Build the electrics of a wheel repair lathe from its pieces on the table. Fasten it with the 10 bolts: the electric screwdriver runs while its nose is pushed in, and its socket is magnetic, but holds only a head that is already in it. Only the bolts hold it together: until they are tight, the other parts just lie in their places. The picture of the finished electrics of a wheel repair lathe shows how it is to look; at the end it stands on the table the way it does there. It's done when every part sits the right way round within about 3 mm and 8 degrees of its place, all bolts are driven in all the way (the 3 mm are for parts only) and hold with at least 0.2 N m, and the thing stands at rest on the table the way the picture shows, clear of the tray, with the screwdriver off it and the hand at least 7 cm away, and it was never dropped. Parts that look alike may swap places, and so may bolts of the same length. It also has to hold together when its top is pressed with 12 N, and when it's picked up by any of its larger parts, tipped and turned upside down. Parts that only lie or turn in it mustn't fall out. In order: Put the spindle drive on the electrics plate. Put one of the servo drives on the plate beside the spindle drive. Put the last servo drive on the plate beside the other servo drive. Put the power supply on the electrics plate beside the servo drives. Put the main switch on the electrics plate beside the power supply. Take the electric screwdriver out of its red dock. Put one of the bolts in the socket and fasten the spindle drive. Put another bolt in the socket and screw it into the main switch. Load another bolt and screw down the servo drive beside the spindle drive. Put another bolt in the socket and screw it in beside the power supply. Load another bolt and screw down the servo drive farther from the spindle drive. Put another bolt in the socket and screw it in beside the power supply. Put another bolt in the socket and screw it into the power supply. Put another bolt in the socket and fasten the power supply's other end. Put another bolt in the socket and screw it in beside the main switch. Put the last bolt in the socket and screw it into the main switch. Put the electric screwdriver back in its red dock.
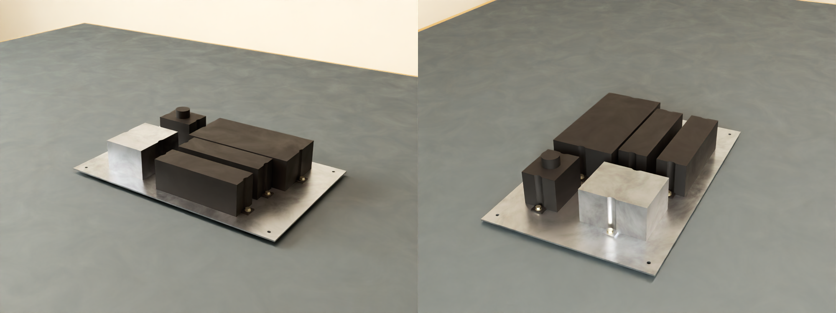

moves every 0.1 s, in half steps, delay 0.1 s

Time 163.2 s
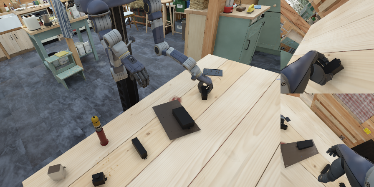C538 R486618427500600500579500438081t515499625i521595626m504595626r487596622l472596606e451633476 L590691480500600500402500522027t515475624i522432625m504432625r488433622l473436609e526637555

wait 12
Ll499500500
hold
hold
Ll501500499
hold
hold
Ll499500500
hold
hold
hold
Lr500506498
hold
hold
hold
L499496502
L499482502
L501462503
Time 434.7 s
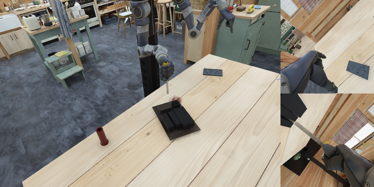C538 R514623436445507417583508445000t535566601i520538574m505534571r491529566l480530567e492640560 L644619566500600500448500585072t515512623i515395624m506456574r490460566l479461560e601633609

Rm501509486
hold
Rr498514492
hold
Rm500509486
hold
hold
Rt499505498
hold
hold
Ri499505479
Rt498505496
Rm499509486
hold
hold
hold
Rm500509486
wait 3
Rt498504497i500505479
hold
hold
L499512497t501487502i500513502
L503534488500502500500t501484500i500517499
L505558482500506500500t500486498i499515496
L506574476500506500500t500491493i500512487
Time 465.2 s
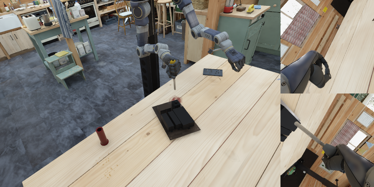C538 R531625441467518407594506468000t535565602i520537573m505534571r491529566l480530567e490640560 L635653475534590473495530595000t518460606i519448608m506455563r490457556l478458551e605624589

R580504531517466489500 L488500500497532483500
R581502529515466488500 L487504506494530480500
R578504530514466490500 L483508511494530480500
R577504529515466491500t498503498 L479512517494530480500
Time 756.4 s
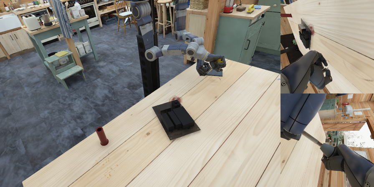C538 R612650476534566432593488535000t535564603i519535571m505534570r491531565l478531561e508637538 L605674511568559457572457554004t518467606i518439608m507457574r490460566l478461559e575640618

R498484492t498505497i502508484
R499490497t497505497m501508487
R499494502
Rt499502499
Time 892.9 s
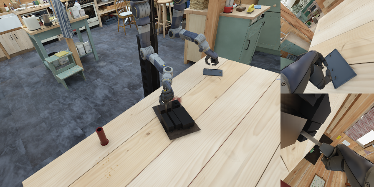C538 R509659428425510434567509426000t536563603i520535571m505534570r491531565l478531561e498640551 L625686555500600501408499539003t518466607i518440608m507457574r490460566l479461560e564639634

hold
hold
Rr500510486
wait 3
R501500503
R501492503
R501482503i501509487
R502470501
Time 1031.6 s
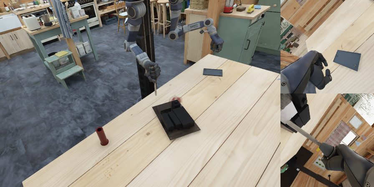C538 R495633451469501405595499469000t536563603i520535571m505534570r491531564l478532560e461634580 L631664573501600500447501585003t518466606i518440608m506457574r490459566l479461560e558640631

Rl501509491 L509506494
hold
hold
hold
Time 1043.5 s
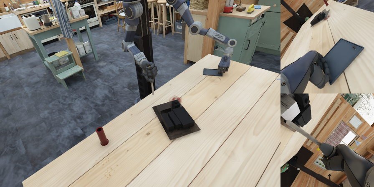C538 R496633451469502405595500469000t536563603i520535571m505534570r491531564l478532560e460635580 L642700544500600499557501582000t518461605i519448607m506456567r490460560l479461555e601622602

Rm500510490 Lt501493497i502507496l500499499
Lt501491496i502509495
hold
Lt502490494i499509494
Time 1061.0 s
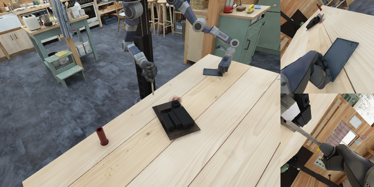C538 R496633451469502405595500469000t536563603i520535571m506534570r491531564l478532560e460635580 L643700545500600500567500574003t518466606i518440607m506457574r490460566l479461560e607616599

Lt499500501
Rl501509492
Rm500510490
hold
Ri502509486 Lt499501500
hold
Lt499496500i500504501
L498500503
Lt500496500i501505500
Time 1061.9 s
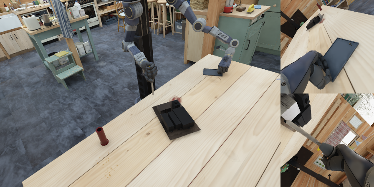C538 R496633451469502405595500469000t536563603i520535571m506534570r491531564l478532560e460635580 L643700545500600499567500574000t517464606i518442608m506457574r490460566l479461560e607616600

L498500503i500505500
Lt500499500i500505500
L498498503t500499500i500504500
Lt500497500
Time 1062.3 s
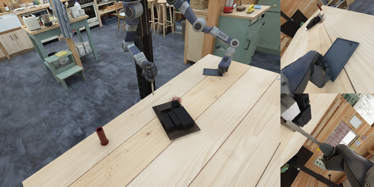C538 R496633451469502405595500469000t536563603i520535571m506534570r491531564l478532560e460635580 L643700545500600499567500574000t517461606i519447608m506457574r490460566l479461560e607616600

Lt500496500
Lt500499499
Lt501498498i501504498m500500498r500500497l500500498
Ri501509487 Lm500500497l501500497
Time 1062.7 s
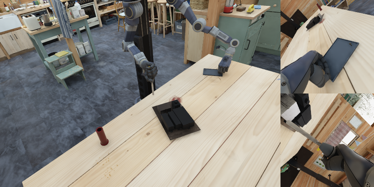C538 R496633451469502405595500469000t536563603i520535571m506534570r491531564l478532560e460635580 L643700545500600500567500574000t517460607i519447608m506457574r490460566l479461560e607616600

Lt500497498m500500497r500500497
Lm500500497r500500497l501500497
Lm500500497r500500497
Lm500500497r500500497l500500498
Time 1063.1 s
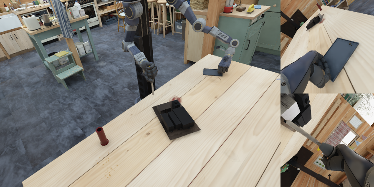C538 R496633451469502405595500469000t536563603i520535571m506534570r491531564l478532560e460635580 L643700545500600500567500574000t518461606i519448608m506457570r490460562l479461556e606616600

Lt501492496i501508495m500500497r500499498l500499498
Lt501491495i502509494m500499498
Lt501490495
Lt502490494i500510494
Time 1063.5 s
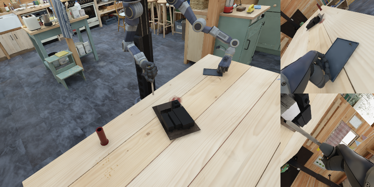C538 R496633451469502405595500469000t536563603i520535571m506534570r491531564l478532560e460635580 L643700545500600500567500574000t517461606i520449608m506456566r490459559l479460554e606616600

L498500503t502489494i502510493
Li502511492
Lt502488493
Li502512492r499499499
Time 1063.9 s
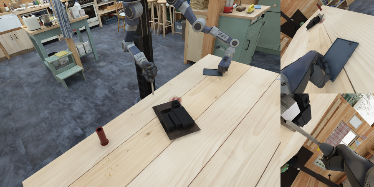C538 R496633451469502405595500469000t536563603i520535571m506534570r491531564l478532560e460635580 L643700545500600500567500574000t517461606i520448608m506456566r490459559l479460554e606616600

Rm499510490 Lt502487492i502513491m500500499
Lt502486492l500499499
Lt503486491r500499499
Lt503485491i503514490m500500499
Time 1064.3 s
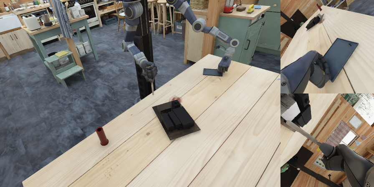C538 R496633451469502405595500469000t536563603i520535571m505534570r491531564l478532560e460635580 L643700545500600500567500574000t517461606i519448608m506456566r490458559l479459553e606616600

Lt503484490i503515489l500500499
Lr500500499
Lt503485491i503514490m500500499
Lt501493496i501507496
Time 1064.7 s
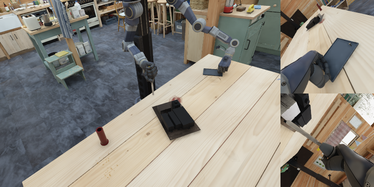C538 R496633451469502405595500469000t536563603i520535571m505534570r491531564l478532560e460635580 L643700545500600500567500574000t517461606i520448608m506456565r490458558l478459552e606616600

Rr500510486 Lt500501500i500499500m500500501r500500501l500500501
Lt500502500i500498500m500500501
Rm500510489 Lt500503500i500497500
Lt500505500i499495500
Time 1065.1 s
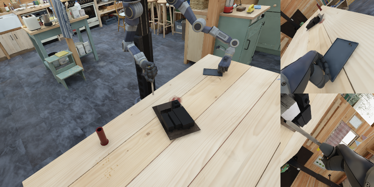C538 R496633451469502405595500469000t536563603i520535571m505534570r491531564l478532560e460635580 L643700545500600500567500574000t517461606i519448608m506456565r490458558l478459553e606616600

Lt500505500i499491501m500501503r500500502l500500501
Lt500502500i498491501m500501505r500500503
Li499492500m500500506r500499503l501502503
Rr499510486 Li499495500m500500505r500500502l501502504
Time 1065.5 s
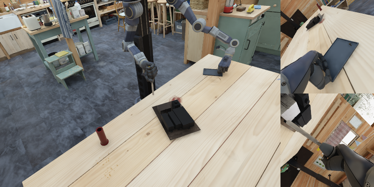C538 R496633451469502405595500469000t536563603i520535571m505534570r491531564l478532560e460635580 L643700545500600500567500574003t517466606i518439608m506457569r490458561l478459554e606616600

Lr500500502l500500503
Lt501499500m500500503r500502504l500500504
Lt501496499i501504499m500500501r500502502l501500501
Lt501492496i501508497m500500497r500501499l501500498
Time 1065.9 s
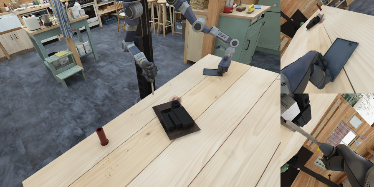C538 R496633451469502405595500469000t536563603i520535571m505534570r491531564l478532560e460635580 L643700545500600500567500574004t518465606i518436607m507457574r490459564l478460559e606617600

Ri501509486 Lt501489494i502512495r500500497
Lm500500497r500500497
Lt499508503i499496503r500501500
Rm500510490 Lm500500502r500500502l500500502
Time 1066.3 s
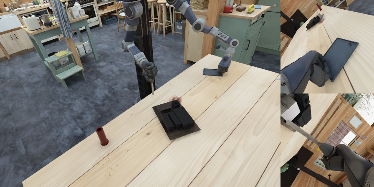C538 R496633451469502405595500469000t536563603i520535571m505534570r491531564l478532560e460635580 L643700545500600500567500574000t518457602i519445604m507457570r490459562l479460556e606617600

L499486502t499508504m500499503r500500502
L499468502m500500502r500500502
L498456503t500501501m500500502r500500502l500500502
L496454502r500500502
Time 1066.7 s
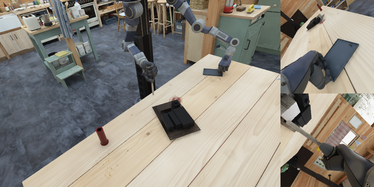C538 R496633451469502405595500469000t536563603i520535571m505534570r491531564l478532560e460635580 L643695545500600500567500574003t517466606i518440608m507456572r490460564l479460558e603620602

L496460502m500500502l500501501e488508497
L499470502
L499480502
L499488502
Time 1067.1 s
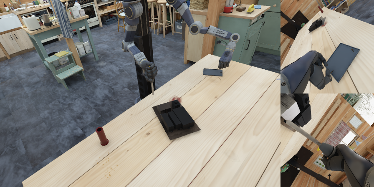C538 R496633451469502405595500469000t536563603i520535571m505534570r491531564l478532560e460634580 L643688545501600499567500574003t517466607i518439608m507457574r490460566l479461559e601622602

L499492502
L497494501
L497496501
hold
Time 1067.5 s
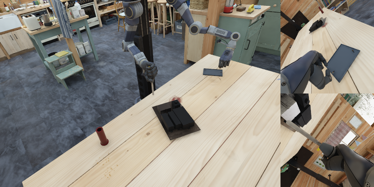C538 R496633451469502405595500469000t536563603i520535571m505534570r491531564l478532560e460634580 L643686545500600500567500574003t517466607i518439608m507457574r490460566l479461559e600622602

hold
hold
hold
hold
hold
hold
hold
hold
hold
hold
Rr499510487
hold
hold
hold
hold
hold
Ri502509487
hold
Rm500509489
Rr499509486
hold
hold
hold
hold
Ri501509487
hold
hold
hold
hold
hold
hold
hold
Rm500510490
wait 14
Ri501509486
hold
hold
hold
hold
hold
Rr500509486
hold
hold
hold
hold
hold
hold
hold
Rm499509489
hold
hold
hold
hold
hold
hold
hold
Rm500510490 L501498503500494500500
Rr499509486 L503498502500484500500
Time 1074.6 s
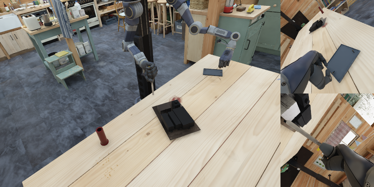C538 R496633451469502405595500469000t536563603i520535571m505534570r491531565l478532560e460634580 L643686545500600500567500574003t517466607i518439608m507457574r490460566l479461559e600622602

L503498502500476500500
L501498503500472500500
L501498503500472500500
L501498503500478500500
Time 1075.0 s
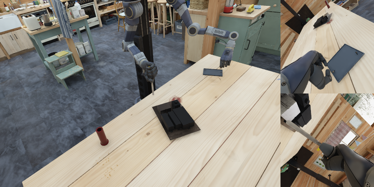C538 R496633451469502405595500469000t536563603i520535571m505534570r491531565l478532560e460634580 L644686545500600500554500584003t517466607i518439608m507457574r490460566l479461559e597625604

L501498503500484500500
L502498501498488499500
Ri502509487 L499498502498492499500
L499498502500494500500
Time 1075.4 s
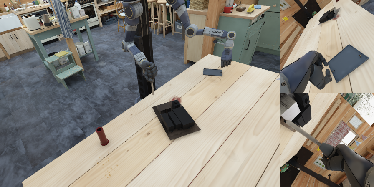C538 R496633451469502405595500469000t536563603i520535571m505534570r491531565l478532560e460634580 L644686545500600500542500591003t517466607i518439608m507457574r490460566l479461559e593628605

hold
L499500502500498500500
hold
hold
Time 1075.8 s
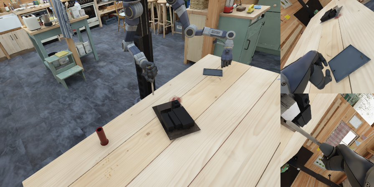C538 R496633451469502405595500469000t536563603i520535571m505534570r491531565l478532560e460634580 L644686545500600500539500592003t517466607i518439608m507457574r490460566l479461559e592629606

hold
hold
Rm500510489
Ri501509487
hold
hold
hold
hold
hold
hold
hold
hold
hold
hold
hold
hold
hold
Rr500509485
hold
hold
Rm500510490
hold
hold
hold
hold
Rr499509486
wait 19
L499504502
L499516502
L499526502
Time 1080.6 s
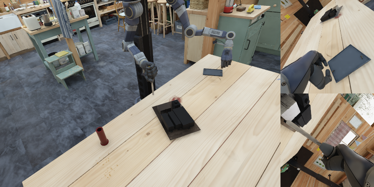C538 R496633451469502405595500469000t536563603i520535571m506534570r491531564l478532560e460634580 L644687545500600500539500592003t517466607i518439608m507457574r490460566l479461559e592629606

L499534502
L498538503
L499540504
L499534504
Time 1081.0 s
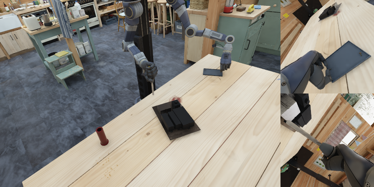C538 R496633451469502405595500469000t536563603i520535571m506534570r491531564l478532560e460634580 L644696545500600500539500592003t517466607i518439608m507457574r490460566l479461559e594628605

L499520502
L499510502
L499506502
L499504502
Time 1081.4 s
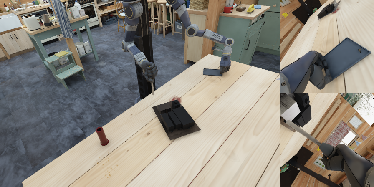C538 R496633451469502405595500469000t536563603i520535571m506534570r491531564l478532560e460634580 L644700545500600500539500592003t517466606i518440607m507457574r490460566l479461559e595627605

hold
Li500500501
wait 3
Lt501500500
hold
Lt500497500i500503501
L499502502t500496500i500504501
